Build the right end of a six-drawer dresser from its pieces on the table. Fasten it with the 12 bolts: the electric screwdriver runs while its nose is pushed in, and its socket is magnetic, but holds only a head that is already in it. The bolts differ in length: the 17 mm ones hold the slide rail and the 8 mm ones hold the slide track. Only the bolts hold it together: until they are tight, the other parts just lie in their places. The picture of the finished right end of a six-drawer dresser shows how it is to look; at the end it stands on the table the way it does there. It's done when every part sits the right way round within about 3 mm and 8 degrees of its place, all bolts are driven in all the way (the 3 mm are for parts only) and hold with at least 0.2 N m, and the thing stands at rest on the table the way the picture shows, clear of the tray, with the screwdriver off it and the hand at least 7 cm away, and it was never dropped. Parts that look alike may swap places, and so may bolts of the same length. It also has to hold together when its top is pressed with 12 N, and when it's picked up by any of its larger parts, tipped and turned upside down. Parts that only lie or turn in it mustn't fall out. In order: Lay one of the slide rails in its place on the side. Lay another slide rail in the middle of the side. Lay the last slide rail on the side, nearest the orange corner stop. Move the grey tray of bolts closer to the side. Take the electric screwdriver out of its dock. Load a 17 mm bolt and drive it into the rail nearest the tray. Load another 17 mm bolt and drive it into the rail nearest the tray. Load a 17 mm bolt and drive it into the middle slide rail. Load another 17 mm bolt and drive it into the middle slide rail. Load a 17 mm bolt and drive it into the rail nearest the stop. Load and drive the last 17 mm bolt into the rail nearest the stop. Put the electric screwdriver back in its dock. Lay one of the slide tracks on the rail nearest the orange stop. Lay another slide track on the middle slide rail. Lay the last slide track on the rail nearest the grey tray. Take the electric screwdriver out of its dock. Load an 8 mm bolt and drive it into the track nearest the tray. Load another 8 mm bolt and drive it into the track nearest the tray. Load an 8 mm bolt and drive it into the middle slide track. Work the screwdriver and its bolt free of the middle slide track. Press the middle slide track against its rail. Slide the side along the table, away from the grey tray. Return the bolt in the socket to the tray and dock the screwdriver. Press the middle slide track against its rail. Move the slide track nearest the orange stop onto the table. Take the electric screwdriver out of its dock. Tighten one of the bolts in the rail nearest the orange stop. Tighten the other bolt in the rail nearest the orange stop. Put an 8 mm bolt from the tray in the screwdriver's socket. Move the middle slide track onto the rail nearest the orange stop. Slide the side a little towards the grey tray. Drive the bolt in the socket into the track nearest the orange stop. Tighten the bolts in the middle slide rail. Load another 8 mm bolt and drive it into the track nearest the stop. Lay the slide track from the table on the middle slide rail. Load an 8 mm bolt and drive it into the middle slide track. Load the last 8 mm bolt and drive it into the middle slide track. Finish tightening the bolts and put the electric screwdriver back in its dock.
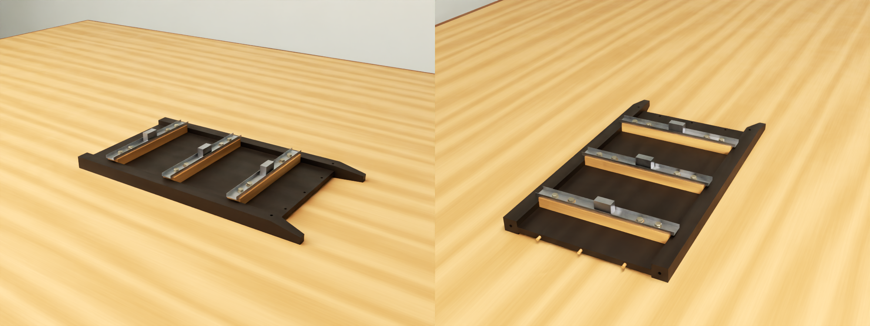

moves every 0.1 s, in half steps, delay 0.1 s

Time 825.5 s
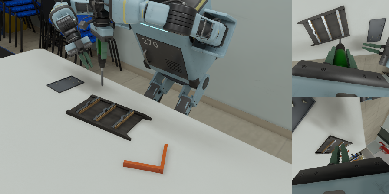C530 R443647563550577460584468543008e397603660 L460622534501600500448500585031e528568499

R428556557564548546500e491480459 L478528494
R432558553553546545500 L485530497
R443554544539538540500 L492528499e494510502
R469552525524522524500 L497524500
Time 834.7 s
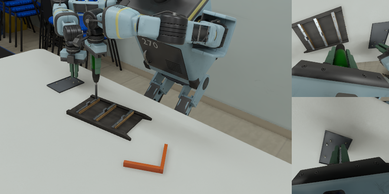C530 R424668578500600501599500488008e395603649 L455637534500600500448500585031e524577500

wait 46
R500502500
R500506500 L500502500
R500512500 L500504500
R497516500 L500506500
R497518500 L500510500
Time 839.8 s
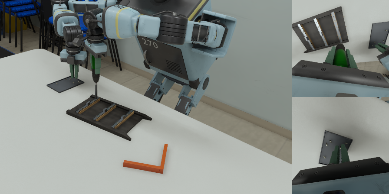C530 R424669578500600501599500488008e396603649 L455637534500600500448500585031e524577500

R500516500 L502510499
R502514499 L502510499
R500512500
R500512500
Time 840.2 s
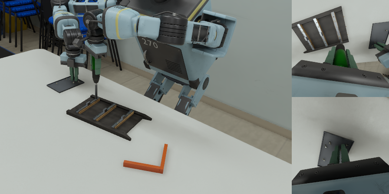C530 R423672578500600501599500488008e396605649 L455638534500600500448500585031e524577499

R500510500
R500506500 L500508497
R500504500
hold
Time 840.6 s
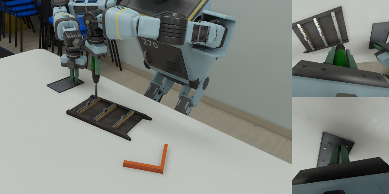C530 R423674578500600501599500488008e396605649 L455638534500600500448500585031e524577499

R500502500 L502508499
R500500500500500500492
hold
L500508497
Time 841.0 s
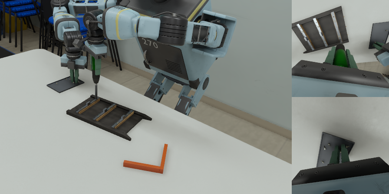C530 R424675578500600500599500488005e396606649 L455638534500600500448500585031e524577499

hold
hold
hold
hold
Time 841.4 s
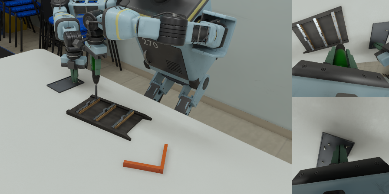C530 R424675578500600501599500488002e396606649 L455639534500600501448499585031e524578499

L500508500
hold
R497496500
R497490500
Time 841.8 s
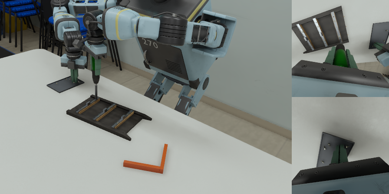C530 R424675578500600501599500488002e396606649 L455639534500600500448500585031e524578499

R499484498 L500508500
R502482499
R502482499
R500486497
